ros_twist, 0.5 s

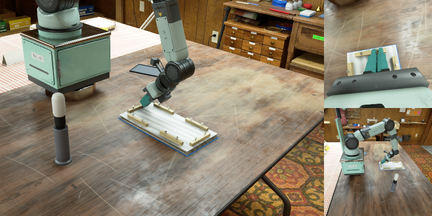R 324 83 42, -66 3 -75, 4 100 0, 6. Camera 1155 -823 655, -57 68 -46, 75 66 5

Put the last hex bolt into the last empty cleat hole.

twist: {linear: {x: 0.000, y: -0.001, z: -0.012}, angular: {x: 0.00, y: 0.00, z: 0.00}}
gripper: {position: 0.021}
